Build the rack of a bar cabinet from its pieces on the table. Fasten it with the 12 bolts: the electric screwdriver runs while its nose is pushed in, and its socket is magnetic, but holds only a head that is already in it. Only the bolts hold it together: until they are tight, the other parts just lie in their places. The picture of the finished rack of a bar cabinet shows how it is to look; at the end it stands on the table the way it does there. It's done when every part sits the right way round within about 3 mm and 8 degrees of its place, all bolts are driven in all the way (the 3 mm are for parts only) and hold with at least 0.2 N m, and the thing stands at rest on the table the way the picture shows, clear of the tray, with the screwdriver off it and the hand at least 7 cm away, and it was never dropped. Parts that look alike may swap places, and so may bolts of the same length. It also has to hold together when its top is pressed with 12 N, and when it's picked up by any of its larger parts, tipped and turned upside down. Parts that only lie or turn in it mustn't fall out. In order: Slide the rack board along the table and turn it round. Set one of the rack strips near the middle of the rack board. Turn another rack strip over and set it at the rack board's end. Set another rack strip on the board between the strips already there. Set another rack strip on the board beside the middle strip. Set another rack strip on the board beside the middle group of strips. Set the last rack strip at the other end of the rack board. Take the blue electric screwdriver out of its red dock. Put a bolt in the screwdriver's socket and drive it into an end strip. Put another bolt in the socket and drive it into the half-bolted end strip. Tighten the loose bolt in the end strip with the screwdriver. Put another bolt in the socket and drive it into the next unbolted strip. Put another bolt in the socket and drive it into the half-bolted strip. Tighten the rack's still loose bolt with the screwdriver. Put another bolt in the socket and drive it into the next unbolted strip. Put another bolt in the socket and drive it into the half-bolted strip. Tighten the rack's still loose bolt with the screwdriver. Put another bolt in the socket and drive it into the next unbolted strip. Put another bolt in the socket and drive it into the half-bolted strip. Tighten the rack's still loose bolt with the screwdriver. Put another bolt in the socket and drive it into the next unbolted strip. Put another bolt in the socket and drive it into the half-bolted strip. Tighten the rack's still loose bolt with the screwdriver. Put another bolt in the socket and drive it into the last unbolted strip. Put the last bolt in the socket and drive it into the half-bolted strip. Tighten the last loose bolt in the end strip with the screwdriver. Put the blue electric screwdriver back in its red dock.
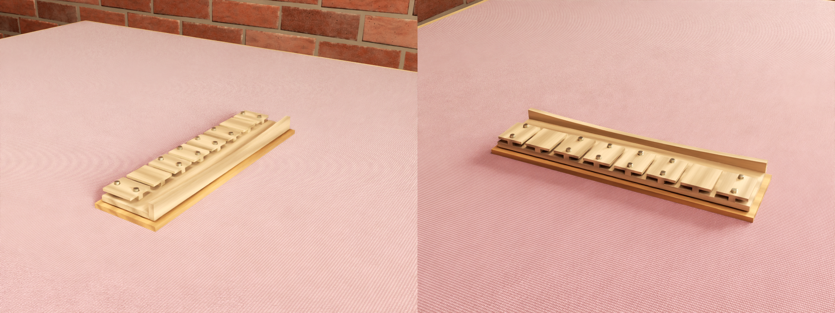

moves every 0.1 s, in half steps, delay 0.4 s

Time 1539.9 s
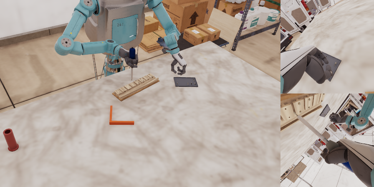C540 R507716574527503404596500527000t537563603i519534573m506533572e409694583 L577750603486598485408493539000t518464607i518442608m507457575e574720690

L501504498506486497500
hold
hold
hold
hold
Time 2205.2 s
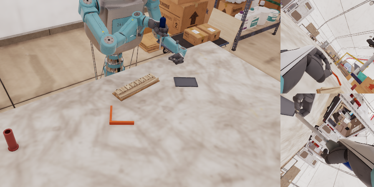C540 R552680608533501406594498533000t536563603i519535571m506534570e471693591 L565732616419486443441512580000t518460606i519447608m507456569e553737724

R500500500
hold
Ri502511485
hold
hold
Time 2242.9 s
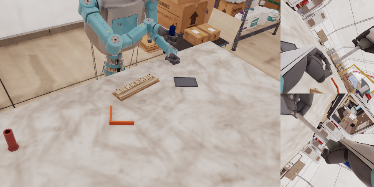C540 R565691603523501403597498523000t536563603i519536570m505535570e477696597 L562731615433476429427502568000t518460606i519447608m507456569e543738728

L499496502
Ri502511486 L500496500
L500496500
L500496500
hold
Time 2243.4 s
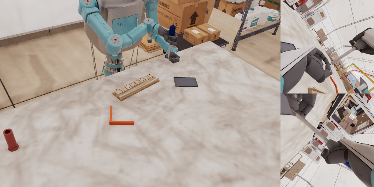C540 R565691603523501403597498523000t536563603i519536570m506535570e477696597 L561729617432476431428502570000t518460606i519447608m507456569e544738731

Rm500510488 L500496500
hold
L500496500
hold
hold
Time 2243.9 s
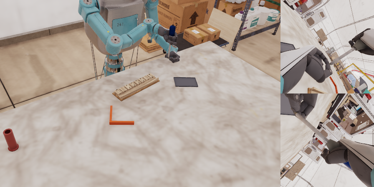C540 R565691603523501403597498523000t536563603i520536570m506535570e477696597 L561728617432476431428502570000t518460606i519447608m507456569e544738731

hold
Rm499510489
L500502500
L500506500
L500510500
Ri503511485 L500514500
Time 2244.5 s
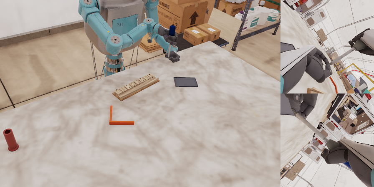C540 R565691603523502403597498523000t536563603i520536570m506535569e477696597 L561728617432476431428502570000t518460606i519447608m507456569e544738731

Rm500510489 L501512498
L504508493
L506504490
hold
Rm501510489 L501502498
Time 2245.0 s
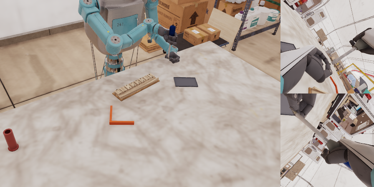C540 R565691603523502403597498523000t536563603i520536570m505535570e477697597 L561730617432476431428502570000t518460606i519447608m507456569e543738730

hold
Ri502511486
hold
hold
hold
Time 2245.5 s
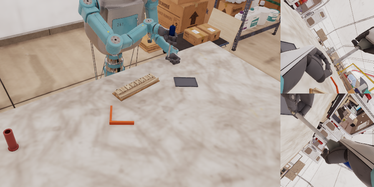C540 R565691603523501403597498523000t536563603i520536570m505535570e477696597 L562731615432476431428502570000t518460606i519447608m507456569e544738728

Rm500510489
hold
Ri501511486
Rm499510489
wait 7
Rm501510489
hold
Ri502510486
hold
hold
hold
hold
hold
R497498498
R492496493
R482492488
R473488483m500510488
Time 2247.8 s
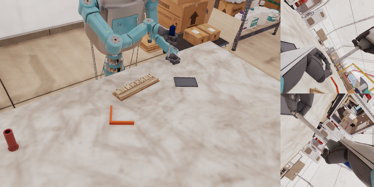C540 R565691603523501403597498523000t536563603i520536570m506535570e477696597 L562731615432476431428502570000t518460606i519447608m507456569e544738728

R463484475
R457480470e463488468
R459480471
R464482473
R474486481
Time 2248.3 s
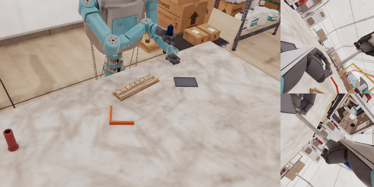C540 R560690600523502403597498523000t536563603i520536570m506535569e474696594 L562731615432476431428502570000t518460606i519447608m507456569e544738728

R483490486i502510486
R490494492m499510489
hold
hold
hold
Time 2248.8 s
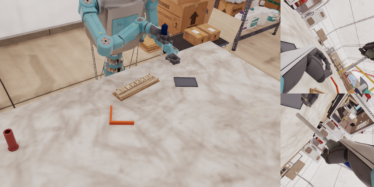C540 R551685594524502403597498524000t536563603i520536570m506535569e465694587 L562731615432476431428502570000t518460606i519447608m507456569e544738728

hold
hold
Rm500510489
hold
hold
hold
Rm501510489
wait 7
Rm500510489
hold
hold
hold
hold
hold
Rm499510489
hold
hold
hold
hold
hold
hold
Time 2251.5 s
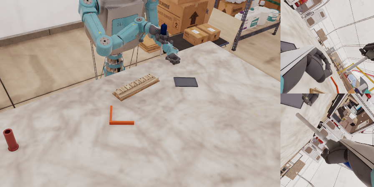C540 R550685593523501403597498523000t536563603i520536570m506535569e464694587 L562731615432476431428502570000t518460606i519447608m507456569e544738728

hold
Rm500510488
hold
hold
Rm501510489
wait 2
L499500502500502496500
L502502505501508489500
L504504509505514478500
L508506511509520464500
L509512512514526450500e590468511
Rm500510489 L511518513518530439500
L507522516522528432500
L504526514525522429500
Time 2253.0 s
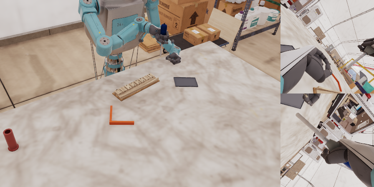C540 R550685593523502403597498523000t536563603i520536570m506535569e464694587 L562732617425487435434508575000t518460606i519447608m507456569e548737729

L499530513527514426500
L496534511530508425500
Rm499510489 L493536512530502430500e550456505
L496534511530494437500
L497532510534486443500
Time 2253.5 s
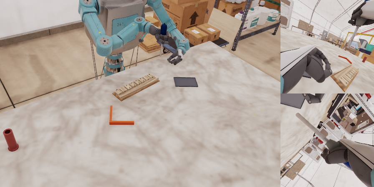C540 R550685593523501403597498523000t536563603i520536570m506535569e464694587 L564740621421544457463522590000t518460606i519447608m507456569e571726732

L496536507539476446500
L496540507541466447500
L499538506537462454500
L500536504531462465500
Rm500510489 L498534503523470476500
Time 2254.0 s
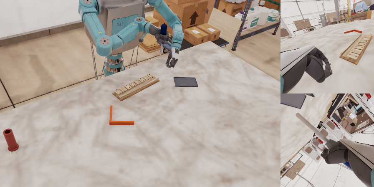C540 R550685593523501403597498523000t536563603i520536570m505535569e464694587 L564752625463590477470512595000t518460606i519447608m507456569e582718732

L496532503514480483500
L499526502508490490500
L499520502
Rm501510489 L499512502
hold
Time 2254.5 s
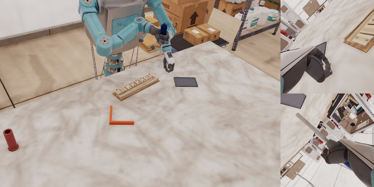C540 R550685593523502403597498523000t536563603i520536570m505535569e464694587 L565762627497600498445500583000t518460606i520447608m507456569e571728719

hold
hold
hold
hold
hold
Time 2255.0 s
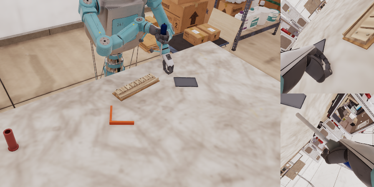C540 R550685593523501403597498523000t536563603i520536570m506535569e464694587 L565765627500600500442500582000t518460606i520447607m507456569e569730718

hold
hold
Rm500510489
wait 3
Rm499510489
Lt500501500i500499500
hold
Lt500502500i500498500
Lt500503500i500497500
L500502500t500503500
Lt500501500i499497500
hold
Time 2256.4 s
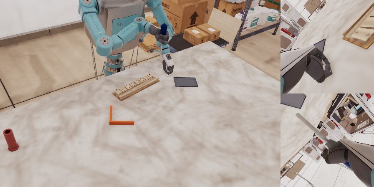C540 R550685593523501403597498523000t536563603i520536570m505535569e464694587 L565765627500600500442500582000t518460606i520446607m507456569e569730718

Rm500509488
hold
Li500499501
Rm501510489
L500498500
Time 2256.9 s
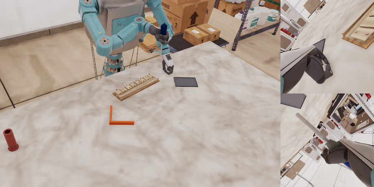C540 R550685593523501403597498523000t536563603i520536570m505535569e464694587 L565765627500600500442500582000t518463606i519443607m507456569e569730718

L500494500i500499501
L500484500
L501472503t500501500m500500502
L503462506m500500503
L504458509m499500504
Rm500510489 L506464510
L506474510i499500500
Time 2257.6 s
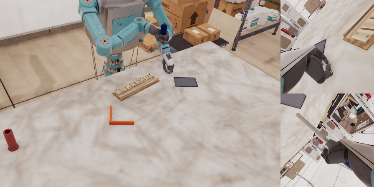C540 R550685593523502403597498523000t536563603i520536570m506535569e464694587 L565763627500600500442500582000t518463606i519442608m507456569e569730717

L506486510
hold
L503500504
Lm500500501
hold
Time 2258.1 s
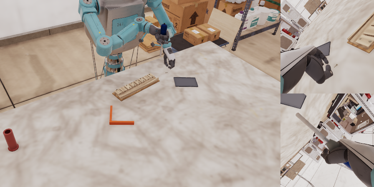C540 R550685593523501403597498523000t536563603i520536570m506535569e464694587 L566754630500600500442500582000t518464606i518442608m506456574e571728717

Rm499510489
hold
hold
Ri501511486
hold
Rm500510489
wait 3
Ri502511486m501510489
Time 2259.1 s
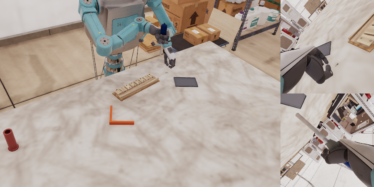C540 R550685593523501403597498523000t535563603i519536570m505535569e464694587 L567754631500600500442500582000t518464606i518442608m506456574e572728718

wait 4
L499506497
L497512496
L496522495
Ri502510486 L497530494500502500500
L498534492
L499532493
Rm500510489 L498526495
L497518496
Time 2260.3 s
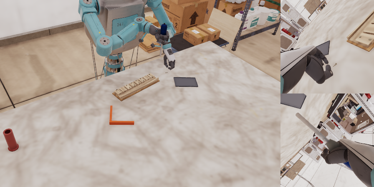C540 R550685593523502403597498523000t535563603i520536570m506535569e464694587 L566757630500600500443500582000t518464606i518442608m506456574e571729718

L498514499
L498510499
L500506500
L500504500
hold
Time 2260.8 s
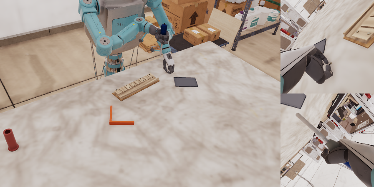C540 R550685593523502403597498523000t536563603i520536570m506535569e464694587 L566764628500600500443500582000t518464606i518442608m506456574e569730718

L499504502i500499501
Rm499510489
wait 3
Lt500499501i500501501
Rm500510489 Lt500496501i500504501
hold
Lt500496500i500505500
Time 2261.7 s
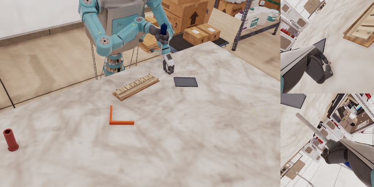C540 R550685593523501403597498523000t536563603i520536570m505535569e464694587 L566765628500600500443500582000t518464606i519442607m506456574e569730719

Lt500496500i501505500
Rm501510489 Lt500499499i500502499m500500499
Lt501498498i501503498m500500497
L499506502502502501500
Lt500497498m500500497
Li500503499m500500497
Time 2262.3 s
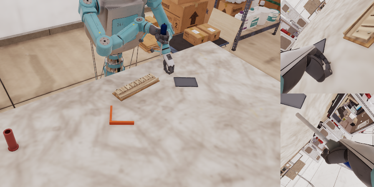C540 R550685593523501403597498523000t536563603i520536570m505535569e464694587 L566765628500600500443501582000t518460607i519446608m506456574e569730719

L497504501m500500497
Lm500500497
Lm500500497
Lm500500497
Rm500510489 L499502502t500498499i500502500
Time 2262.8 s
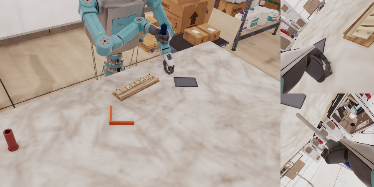C540 R550685593523501403597498523000t536563603i520536570m506535569e464694587 L566765628500600500444500583000t518460606i519446607m506456570e569730719

L497500501m500499500
L497494501m500500501
L499486502m500500502
L500482500t500499499
L500484500m500500502
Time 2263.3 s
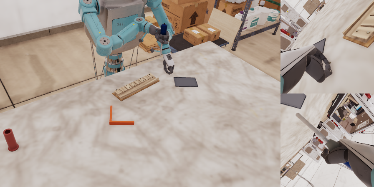C540 R550685593523501403597498523000t536563603i520536570m506535569e464694587 L566765628500600500444500583000t518460606i519446607m506456566e569730719

Rm499510489
Lm500500502
hold
Lt500499500
hold
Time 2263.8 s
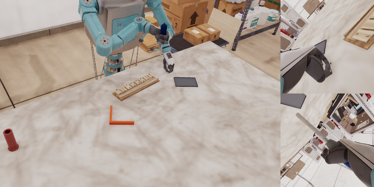C540 R550685593523501403597498523000t536563603i520536570m506535569e464694587 L565762628500600500444500583000t518460606i519447608m506456568e569730718

hold
Rm500510489
L500498500
hold
Rm501510489
hold
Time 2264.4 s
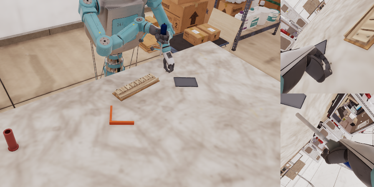C540 R550685593523501403597498523000t536563603i520536570m505535569e464694587 L565762628500600500444500583000t518460606i519447608m506456569e569730718

Ri502510486
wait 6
Rm500510489
L500500500499500502500
R500496504 L501494498500502509500
R502494508 L504488497501508519500
R505490512 L505478496500514532500
R507486513 L507468492497518546500
R508482518m499510489 L508456490492522560500
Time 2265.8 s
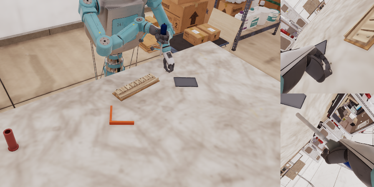C540 R550685593523501403597498523000t536563603i520536570m506535569e464694587 L565762628499600500444500583000t518460606i519447608m506456569e569730718

R508482523501498498500 L508452490486522570500
R509486525501496498500 L505450491477516574500
R510488528502496501500 L504450493470508575500
R510490528502494501500 L503452495465500572500
R510492528502494501500e517492507 L501456494460492567500
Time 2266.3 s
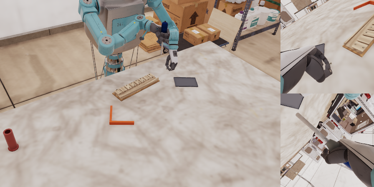C540 R552682596523502403597498523000t536563603i520536570m505535569e467693588 L565755626466594501458484590000t518459606i519447608m506456569e576725719

R510494528500494500500 L499462493459482566500
R509494530500494500500m500509489 L496468491458474564500
R510496528502494501500 L492476489460468560500
R510496528503494499500 L488484484462462557500
R509496525503494499500 L486496481467462551500
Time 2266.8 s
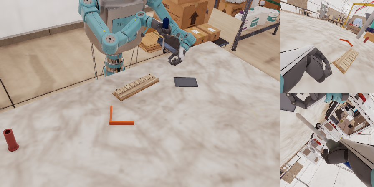C540 R554679603528502404596498528000t536563603i520536570m505535569e472692591 L564740624417552482473490596000t518459606i519447608m506456569e574727722

R507496520502494501500m501510489 L486502481475466541500e408524493
R506496515 L489504483484474528500e445512499
R504496509500498500500 L491506488490482517500e471504502
R502498505 L494504494495490509500
R499498502
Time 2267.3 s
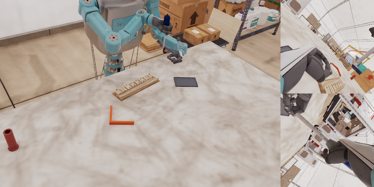C540 R557678611533501406594497533000t536563603i520536570m505535569e476692593 L563732619415493447447504585000t518459606i519447608m506456569e549738723

hold
hold
hold
hold
Rm500509489
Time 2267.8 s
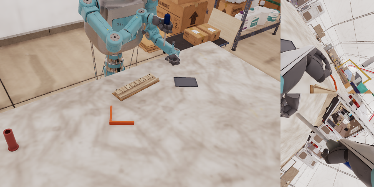C540 R558678613535501406594498535000t536563603i520536570m506535569e477691594 L561732616426476437435502576000t518459606i519447608m506456569e540739723

hold
hold
hold
hold
Rm499510489
hold
hold
hold
hold
hold
hold
Rm500509489
hold
hold
Rm501510489
hold
hold
hold
hold
hold
hold
hold
hold
Rm500509489
hold
hold
hold
hold
Ri501511486
Rm499509489
hold
hold
hold
hold
Ri502511486
Rm501509489
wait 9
Ri502510486
hold
hold
hold
hold
hold
Rm500510489
hold
hold
hold
R504502497
R507506492 L501498498e513498505
R510514485502498501500 L501498498500502500500
R516520479 L500500500e518498505
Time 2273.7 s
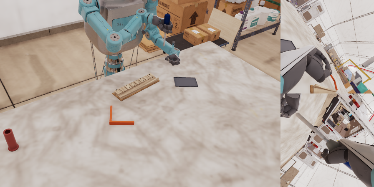C540 R558678613535501406594498535000t536563603i520536570m506535569e477691594 L561732616426476437435502576000t518459606i519447608m506456569e540739723

R521526475503498499500 L499500502499502502500
R526530473503498499500m499509489 L501500503500502500500
R523528474502496501500e488502493 L502500501500502500500
R518524476 L500500500500502500500
R511522483
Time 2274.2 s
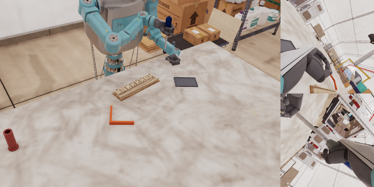C540 R561681610535501406594498535000t536563603i520536570m506535569e476692593 L561732615425476438436502577000t518459606i519447608m506456569e543739724

R509520491 L497500501500502500500
R505516496
R503512499m500509489 L500500500
R500508500
R500504500
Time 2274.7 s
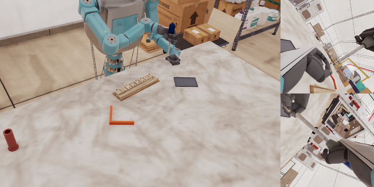C540 R566689604537502407593497537000t536563603i520536570m505535569e473694592 L561732616425476439437502578000t518459606i519447608m506456569e544739724

R500502500m501510489
hold
hold
hold
hold
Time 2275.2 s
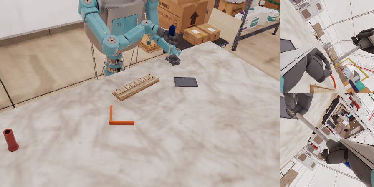C540 R567691604537502407593497537000t536563603i520536570m505535569e472696593 L561732616424476440437501578000t518459606i519447608m506456569e544739724

hold
hold
hold
hold
hold
Rm500509489
hold
hold
hold
hold
hold
hold
hold
hold
Rm499509489
hold
hold
hold
hold
hold
Rm500509489
hold
hold
Rm501510489
hold
hold
hold
hold
hold
hold
hold
hold
hold
Rm500509489
hold
hold
hold
hold
hold
hold
hold
hold
Rm499509489
hold
hold
hold
hold
hold
Rm500509489
hold
hold
hold
Rm501509489
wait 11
Rm500510489
hold
hold
L499498506500504500500
L497494510500508500500
L498492508500510500500
L498492503
Rm499509489 L499494502
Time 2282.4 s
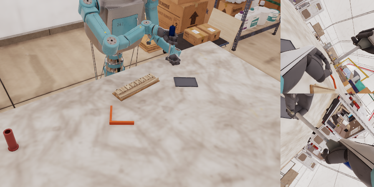C540 R567691604537502407593497537000t536563603i520536570m506535569e472696593 L561732616424476440438502578000t518459606i519447608m506456569e544739724

L501496503500502500500
L502496501
Ri502511486 L500496500
hold
L500498500
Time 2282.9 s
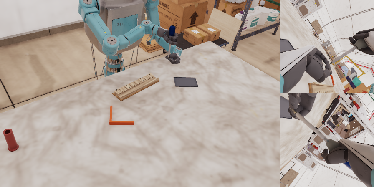C540 R567691604537502407593497537000t536563603i520536570m505535569e472696593 L561730617421476444442502581000t518459606i519447608m506456569e547738725

Rm500509489
L500496500
hold
L498498499
Rm501509489
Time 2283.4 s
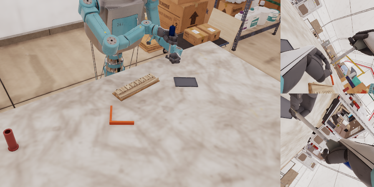C540 R567691604537502407593497537000t536563603i520536570m505535569e472696593 L561730618420476444442501582000t518459606i519447608m506456569e547738725

hold
L500500500
L500502500
L500508500
L500512500
L500512500
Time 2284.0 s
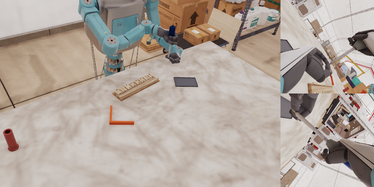C540 R567691604537502407593497537000t536563603i520536570m506535569e472696593 L561729617420476444442501582000t518459606i519447608m506456569e547738725

L501512498
L503508495
L508506490
hold
hold
